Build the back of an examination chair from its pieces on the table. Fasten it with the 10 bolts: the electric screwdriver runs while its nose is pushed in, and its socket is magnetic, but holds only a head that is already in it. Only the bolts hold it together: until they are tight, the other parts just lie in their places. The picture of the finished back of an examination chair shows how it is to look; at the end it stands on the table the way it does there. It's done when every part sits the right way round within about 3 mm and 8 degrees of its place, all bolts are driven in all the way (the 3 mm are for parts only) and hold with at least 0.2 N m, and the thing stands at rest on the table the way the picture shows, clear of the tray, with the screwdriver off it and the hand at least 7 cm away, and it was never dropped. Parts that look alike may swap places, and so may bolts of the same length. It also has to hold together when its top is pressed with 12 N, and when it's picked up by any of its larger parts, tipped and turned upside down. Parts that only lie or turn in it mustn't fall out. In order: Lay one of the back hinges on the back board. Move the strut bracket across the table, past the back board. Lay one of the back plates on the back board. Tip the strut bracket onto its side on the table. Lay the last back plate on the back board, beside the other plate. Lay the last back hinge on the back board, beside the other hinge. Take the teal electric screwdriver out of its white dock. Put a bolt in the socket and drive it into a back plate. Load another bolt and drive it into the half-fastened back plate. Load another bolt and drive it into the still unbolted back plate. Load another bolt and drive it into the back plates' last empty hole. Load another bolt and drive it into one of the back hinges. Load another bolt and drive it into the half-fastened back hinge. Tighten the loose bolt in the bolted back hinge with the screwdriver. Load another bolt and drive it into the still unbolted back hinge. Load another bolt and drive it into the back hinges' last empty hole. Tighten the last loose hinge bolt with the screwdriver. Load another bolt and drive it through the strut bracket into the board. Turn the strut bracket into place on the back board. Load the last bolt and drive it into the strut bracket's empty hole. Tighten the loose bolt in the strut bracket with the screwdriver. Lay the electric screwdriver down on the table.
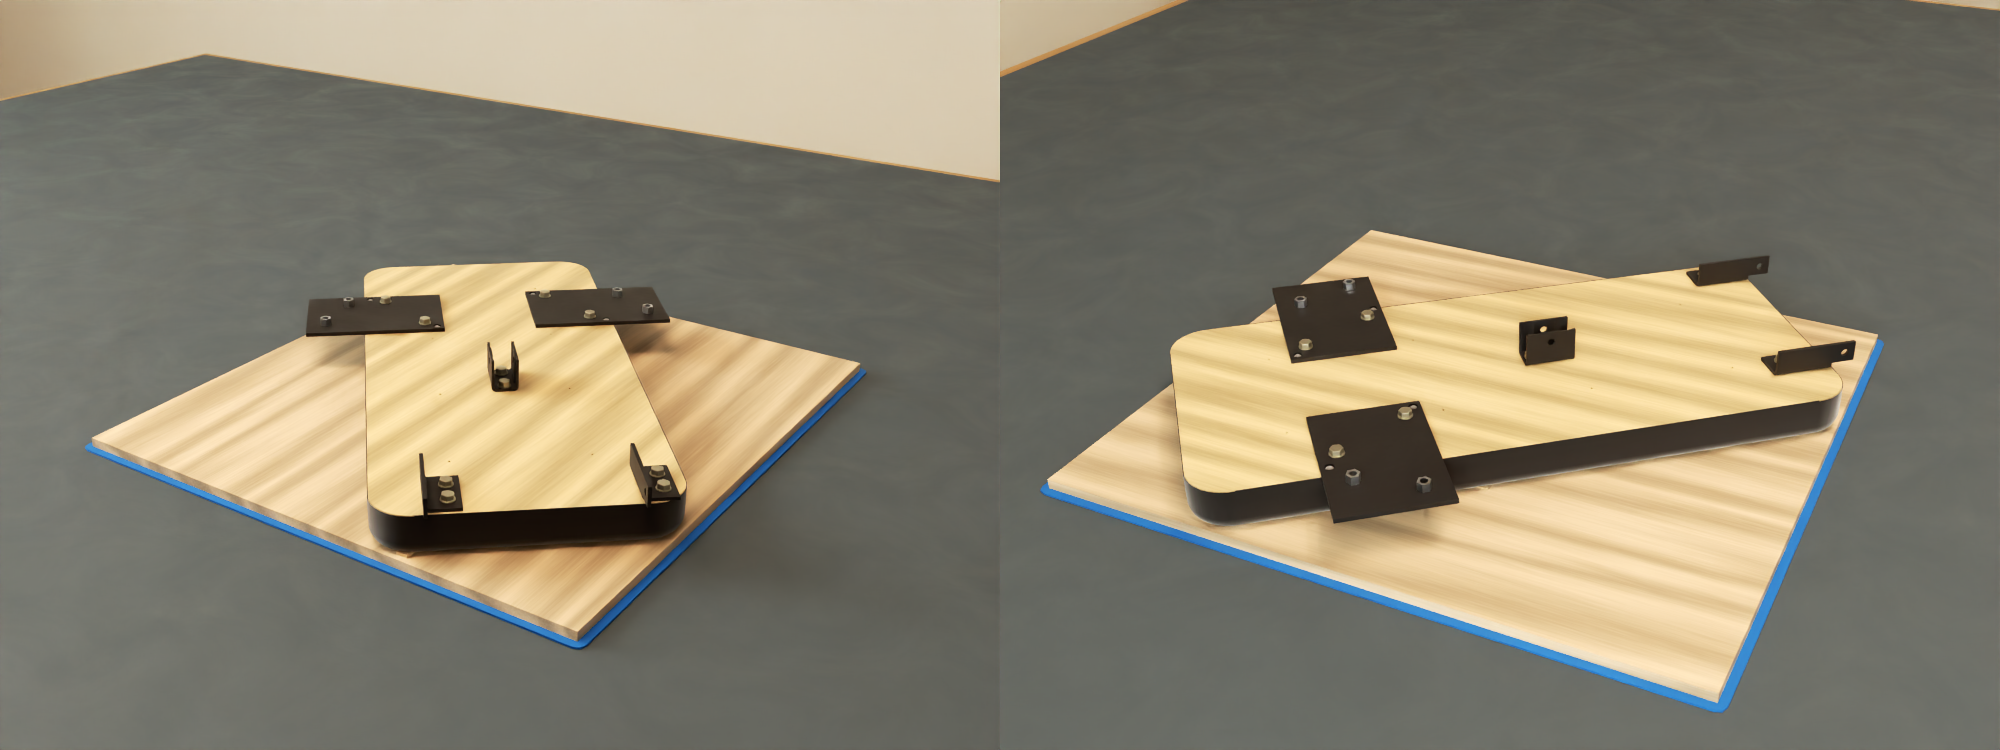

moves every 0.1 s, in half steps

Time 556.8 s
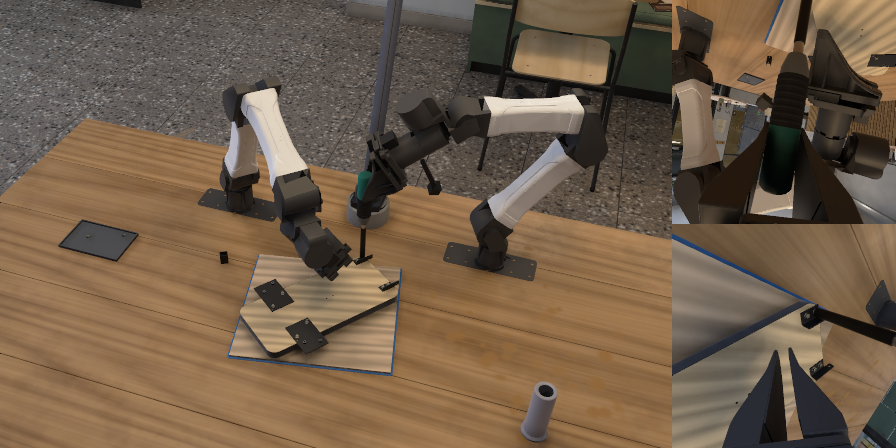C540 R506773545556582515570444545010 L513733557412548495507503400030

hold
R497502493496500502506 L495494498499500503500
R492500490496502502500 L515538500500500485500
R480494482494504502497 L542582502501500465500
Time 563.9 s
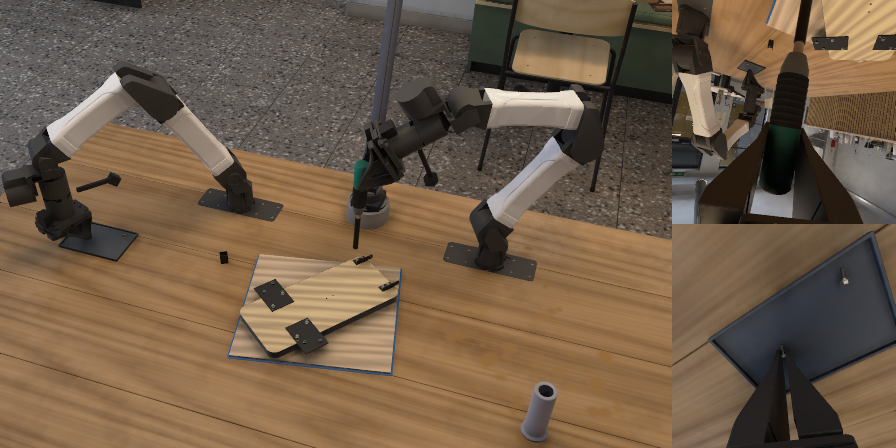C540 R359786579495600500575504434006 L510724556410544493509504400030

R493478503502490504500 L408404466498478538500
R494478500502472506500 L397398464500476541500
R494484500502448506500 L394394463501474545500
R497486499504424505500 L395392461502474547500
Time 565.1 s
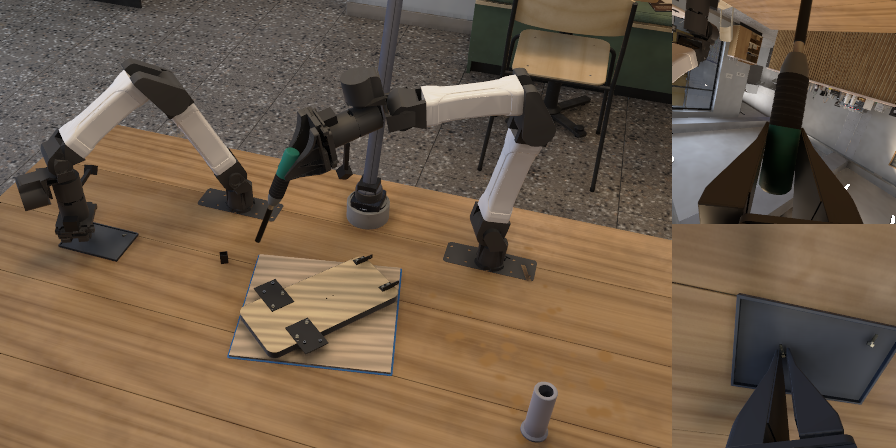C540 R361786579497600500600503507016 L475707541408516463539513409030

L490434497
R495512498
hold
hold
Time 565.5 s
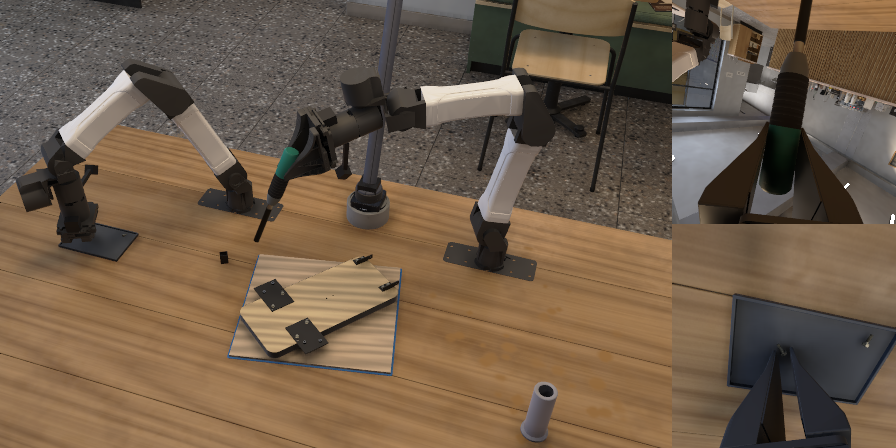C540 R360786579496600501600503507013 L475707541408515463539513409030

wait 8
R493498499
R493472499
R493456499500500504500
R491454499499504507500
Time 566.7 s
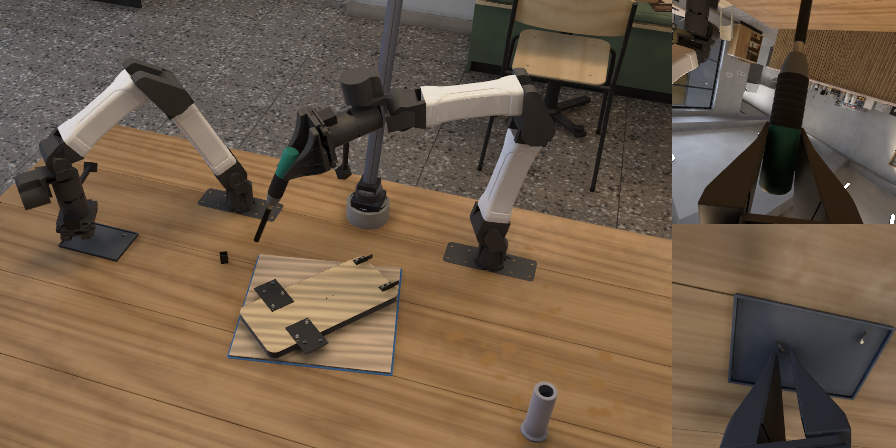C540 R361784579498600501600502507013 L475707541408515463539513409030

R498460505499516507496
R506470515499534507500
R515474520499556509500
R524474522499576509500
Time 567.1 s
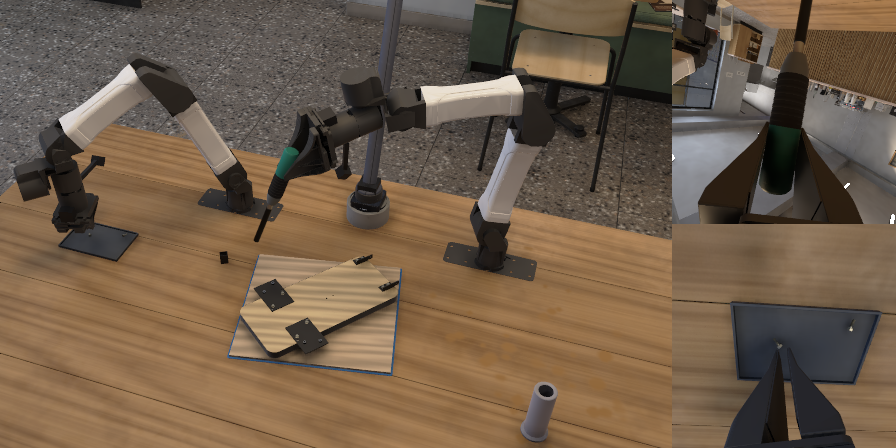C540 R362780581495600501599505486008 L475707541408515463539513409030

R532476519497590510500
R533482517497596510500
R529486514497598510500
R523488508497598510500
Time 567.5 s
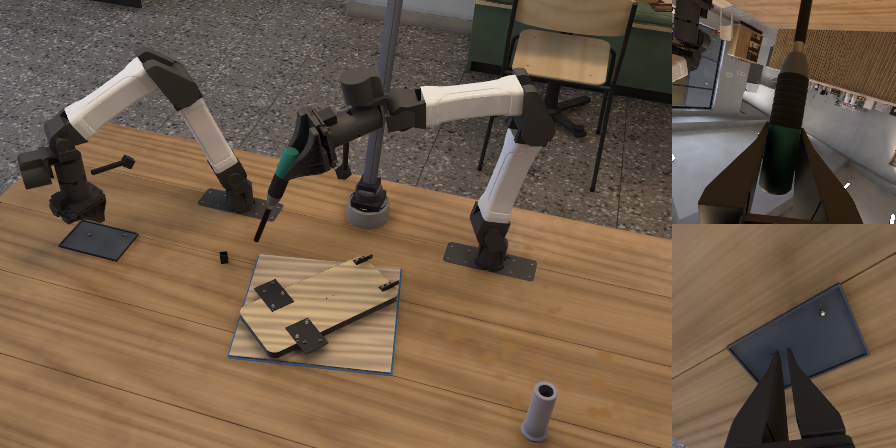C540 R368777583491600503571509430008 L475707541408515463539513409030

R516490502496600512500
R510492498495600513500
R505494496495600513500
R496496495495598513500
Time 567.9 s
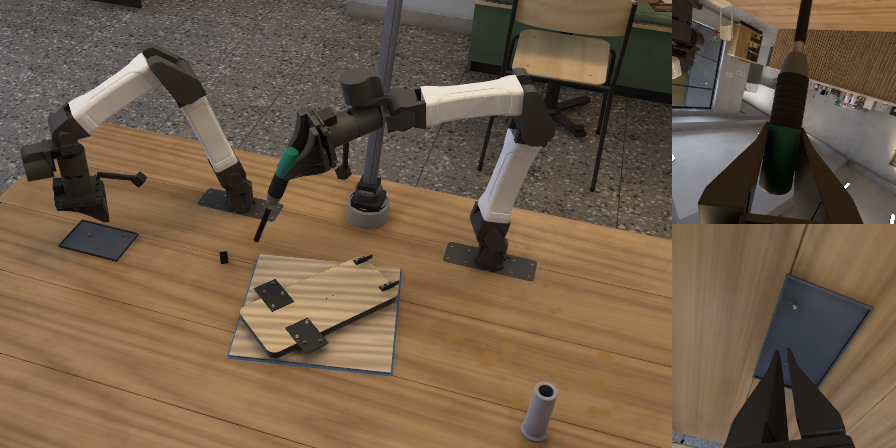C540 R370776582489599507510508401008 L475707541408515463539513409030

R490500496496598512500
R486508497497598510500
R480514498497598510500
R475518502497598510500
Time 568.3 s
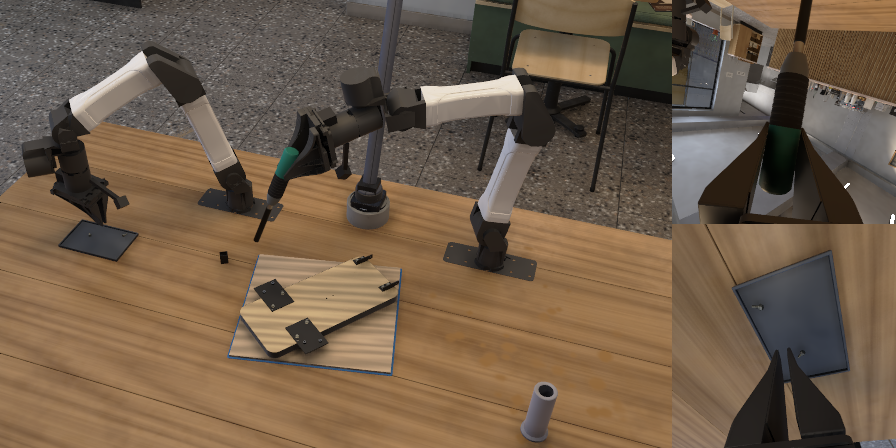C540 R368777580489599511446503416008 L475707541408515463539513409030

R471522508499598509500
R467526514501596508500
R467528515500588506500
R470524517500576506500
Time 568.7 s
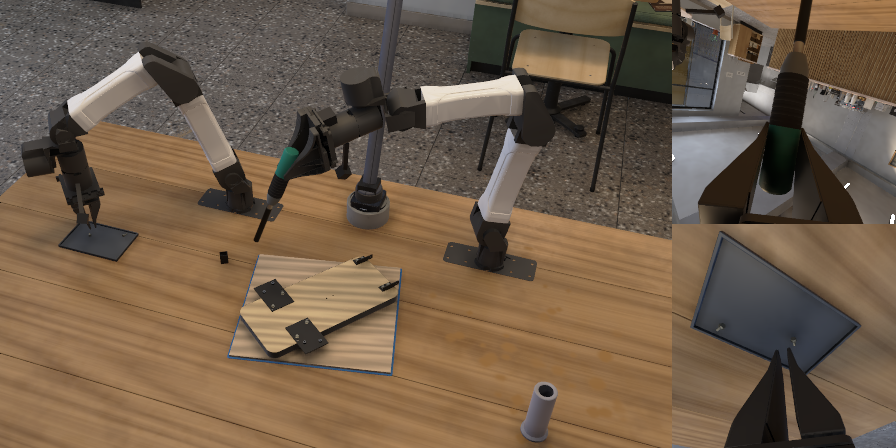C540 R361780581491598516406497466008 L475707541408515463539513409030

R476518514502556506500
R485514510503534503500
R492512507503516501500
R494508507
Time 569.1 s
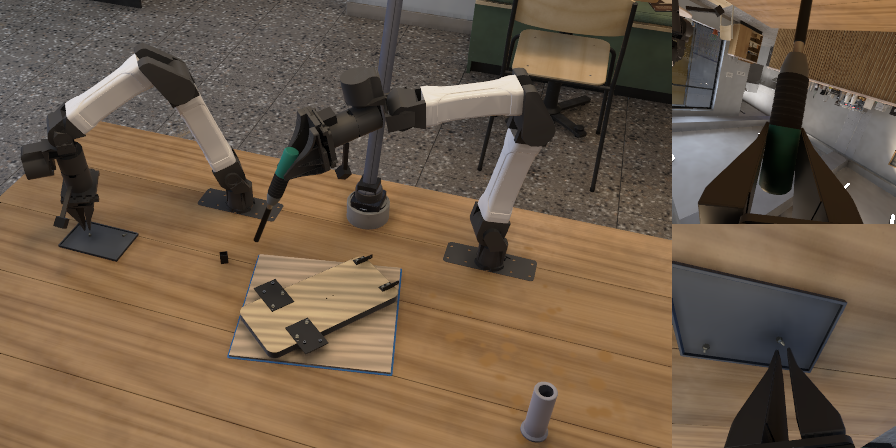C540 R358782582493598518400494492008 L475707541408515463539513409030

hold
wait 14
R499510507502500499500
R501516508504492498500
R502524510506482498500
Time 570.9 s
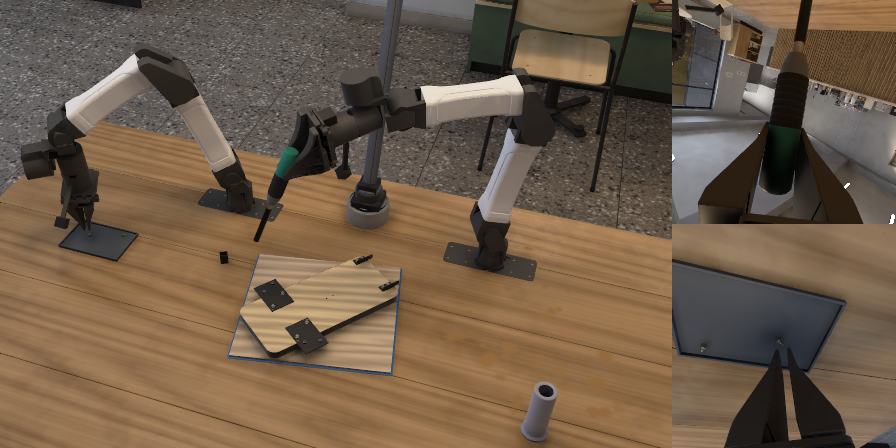C540 R358782582492598518401494489008 L475707541408515463539513409030

R503532512505468496500
R502532510503464497500
R503528507504472498500
R502520506504484498500
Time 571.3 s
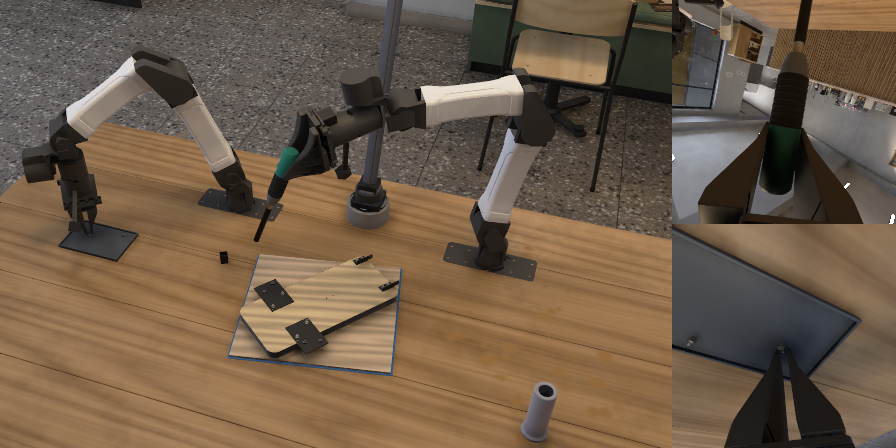C540 R358786583488598517405494469008 L475707541408515463539513409030

hold
R502514506
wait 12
R502514506501498497492
hold
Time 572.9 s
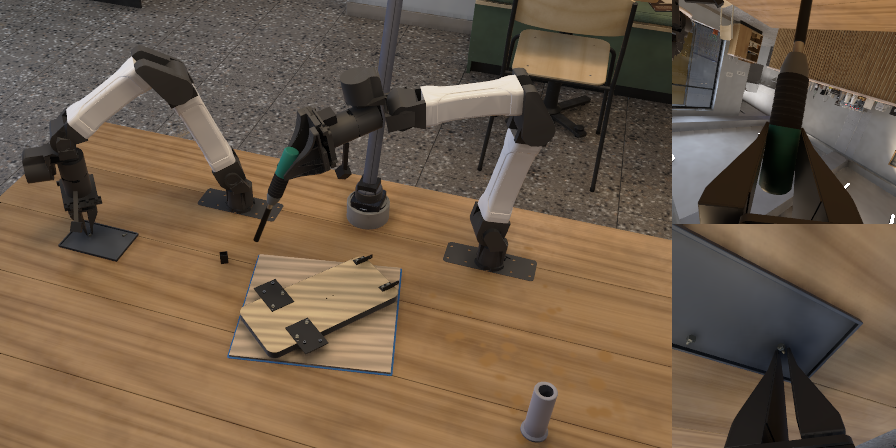C540 R358786583488598517406494467002 L475707541408515463539513409030

R504514505
hold
hold
hold
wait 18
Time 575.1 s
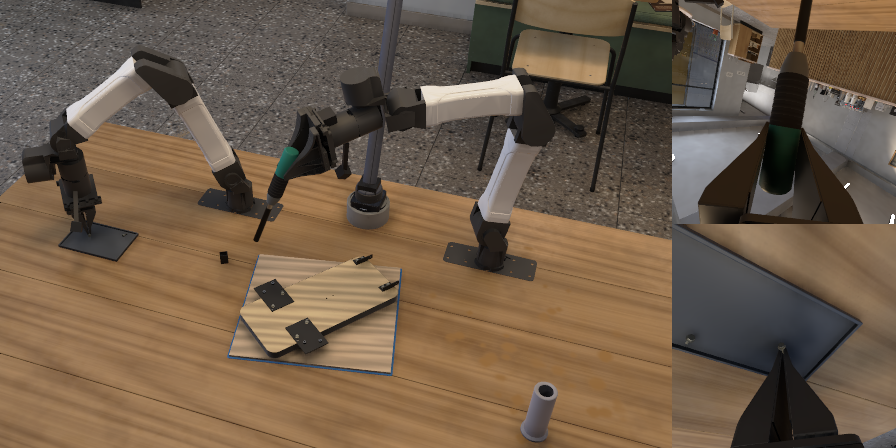C540 R358786583488598517406494467001 L475707541408515463539513409030

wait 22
R503506503 L493440499
R502480495498498501500 L497446499500498522500
R502458484494498502500 L497454499
R509450468491496504500 L493466499499498520500
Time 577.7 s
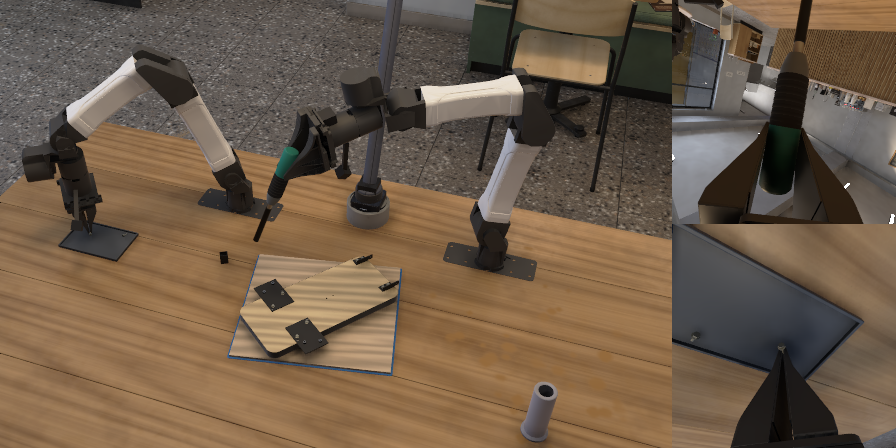C540 R359784582489598516406495466001 L475707541408515463539513409030

R517452448484490504500 L488476496500498517500
R533466422477484503500 L483474496
R547478408472482501500 L481474497
R564488403471480497500 L482474499
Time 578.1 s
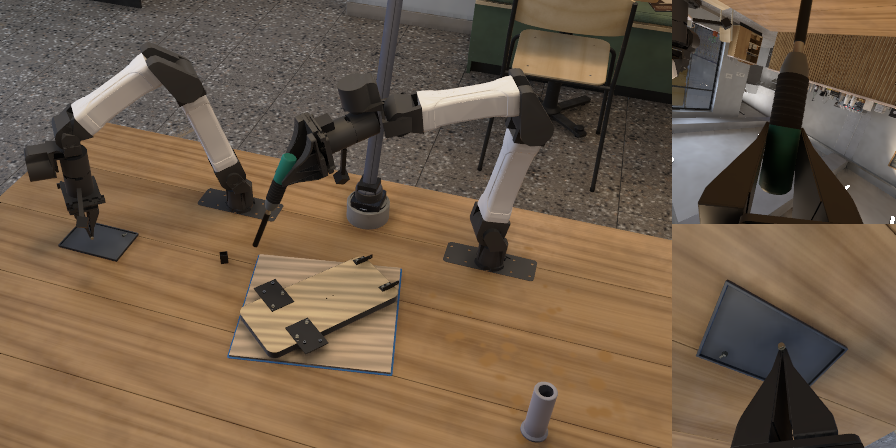C540 R365779569488599503409490459001 L474711541408516463539513409030

R573492408470478495500 L484474498
R579492412470478495500 L485468495
R583488417471478492500 L488462498
R588482423471478492500
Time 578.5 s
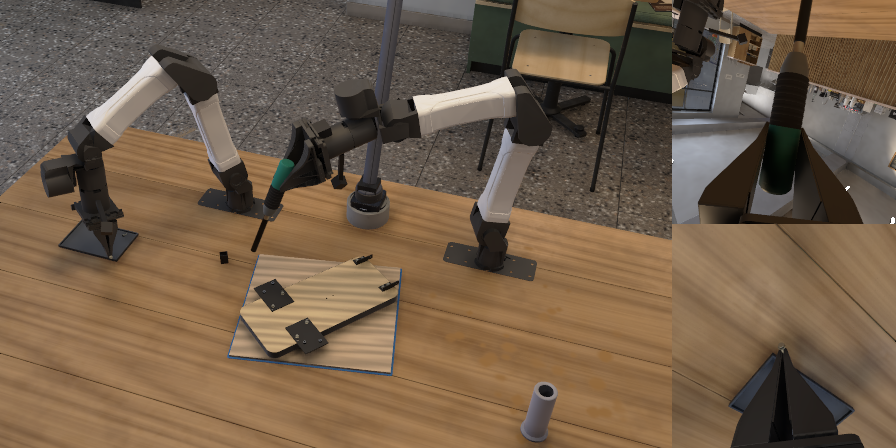C540 R380778552495598483416487448001 L473714541409516463539513409030

R592478428470476491500
R597478435470476491500
R598478443471476488500
R603478451473476487500
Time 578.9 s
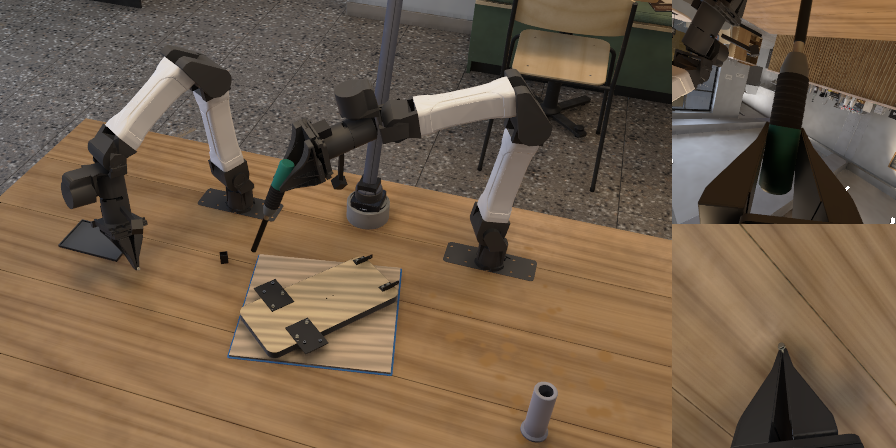C540 R399775540507594466424483437001 L473714541409516463539513409030

R604476460474476485500
R605476466474474485500
R604478475474474483500
R607476482475474482500
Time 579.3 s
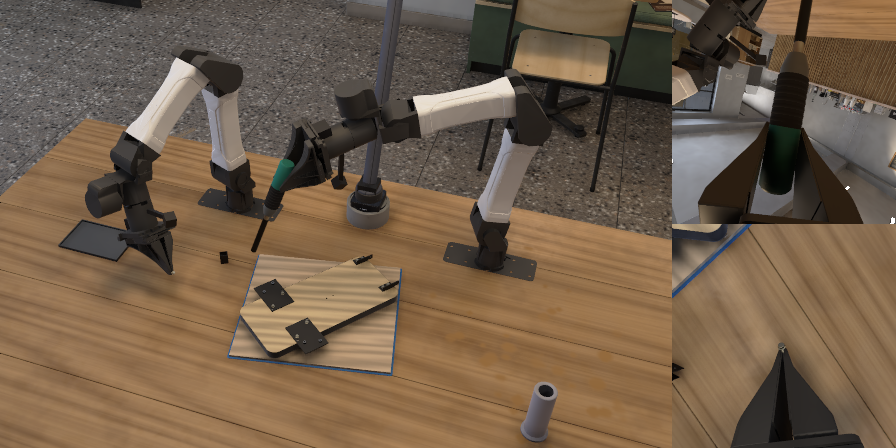C540 R419772533524586454434480428001 L473714541409516463539513409030

R608474490477474481500
R606472496477474481500
R607472504478474479500
R604472512480472478500
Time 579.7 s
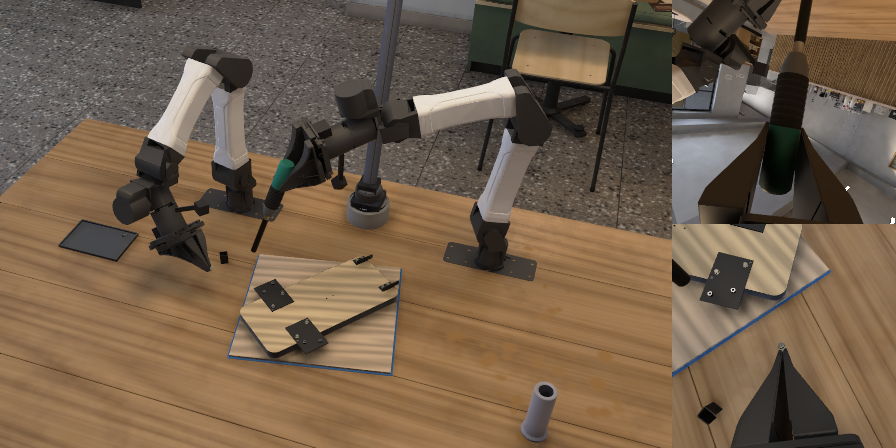C540 R440767532543575450445478420001 L473714541409516463539513409030

R596474517483474479500
R580476521485478480500
R562480520487482484500
R539486512492488490500
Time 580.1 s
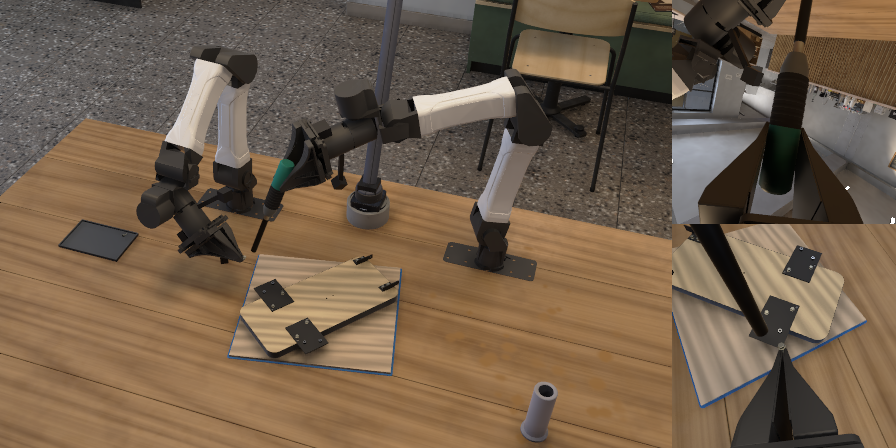C540 R456763536560564452455477414001 L473714541409516463539513409030

R523492508
R512494504497496497500
hold
hold
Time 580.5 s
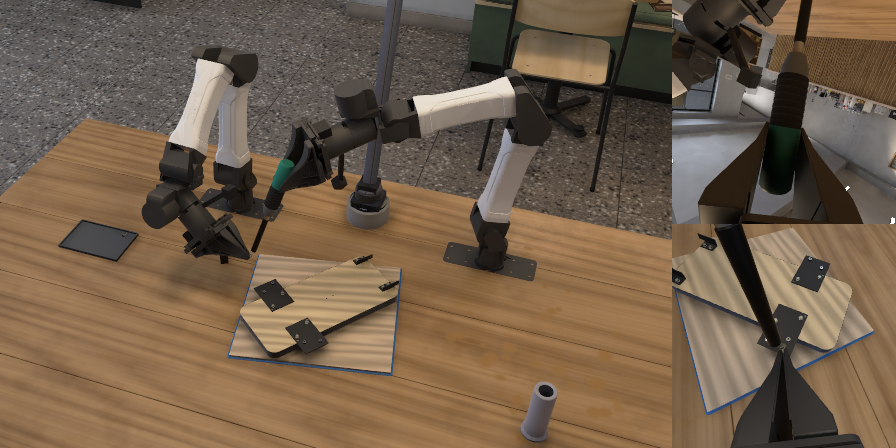C540 R458763537562562452457477413001 L473714541409516463539513409030

hold
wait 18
R508498503494494502500 L488454498
R510498504491488506500 L487456499499500518500
L488458496
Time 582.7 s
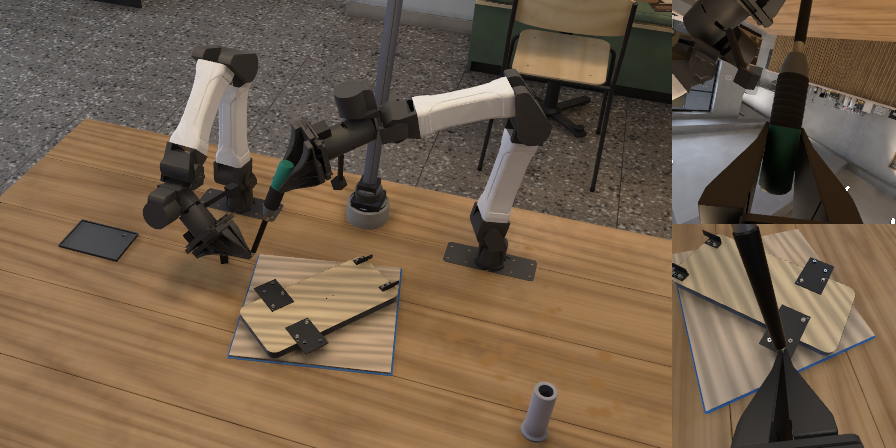C540 R459763537563562453461473412001 L473715541409517463539513409030

R505498502 L487456499
L487454499499500518500
R502496499 L488458496
R506488498497496497500 L489476500499500509500
R507478497493494494500 L492498501501500502500
R507476497493494492500 L493504499500500500500
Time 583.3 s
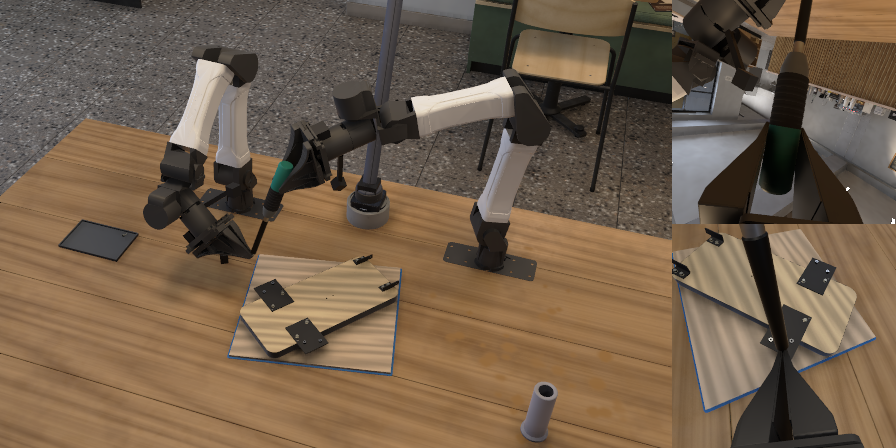C540 R459763538563562453462473412001 L472715541409518463539513409030

R507476497493496492500
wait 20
R507478495 L491500499
R502482495497500493500 L491492499500500504500
R498486496500502494500 L490482497499500509500
R498490494500504496500 L488474498498500512500
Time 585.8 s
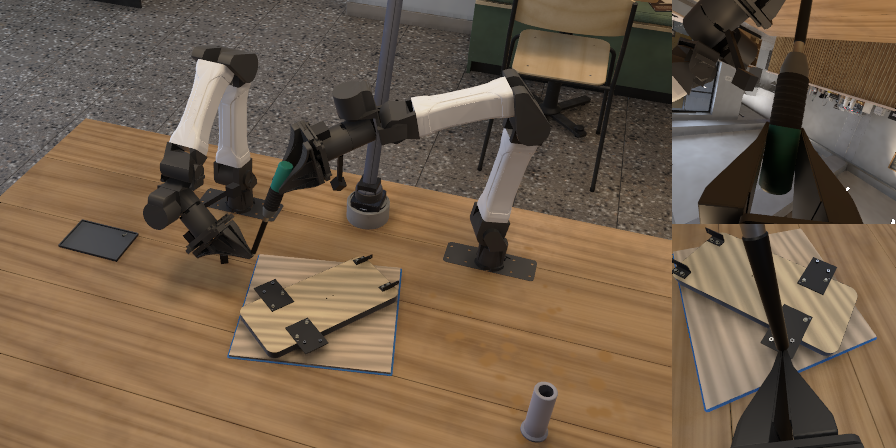C540 R459763538563562453461474412001 L472715541409517463539513409030

R498490494500504496500 L487472499
R501486493498502494500 L488484498499500507500
R506480493494498491500 L491494499500500504500
R506474493492498490500 L494504500500502500500
R509464494488496487500 L497528499501500491500
R517446493482492482500 L505568502502502478500
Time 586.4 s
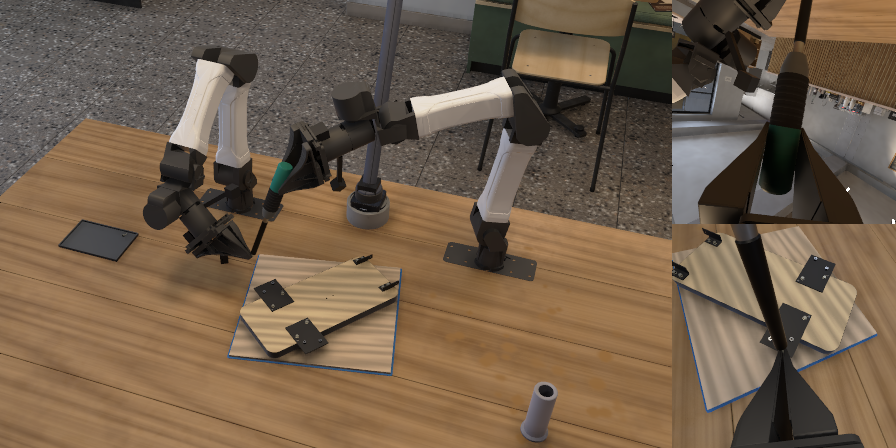C540 R459763537563563453459475412001 L472716541409518463539512409030

R523434493479488476500 L511590500502504467500
R520434492479486476500 L513588501500508468500
R520438492485478478500 L515584500496514469500
R522442491492468480500 L517584500492526471500
